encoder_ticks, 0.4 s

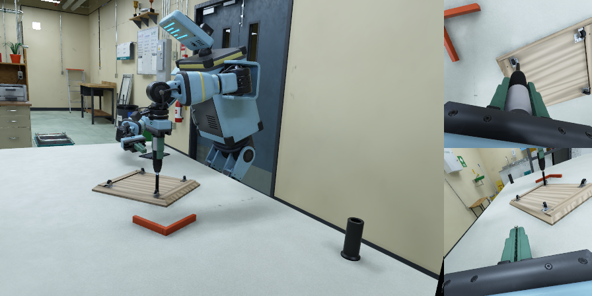R joints 60 18 -62 76 -59 51 -82, 445 81 78, -16 96 -21, 98 14 -10, 2. L joints 111 59 -100 68 93 -81 9, 549 505 163, -1 1 -100, 0 -100 -1, 31. Torso joints 448. Base. Camera 966 1506 419, -55 -81 -20, -83 55 6
2726,2253,1346,2911,1372,2634,1116,2,3315,2720,912,2825,3109,1130,2150,31,448,0,0,2048

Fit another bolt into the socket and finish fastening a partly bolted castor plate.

2715,2218,1378,2862,1390,2665,1008,0,3304,2719,910,2822,3110,1143,2146,0,448,0,0,2048
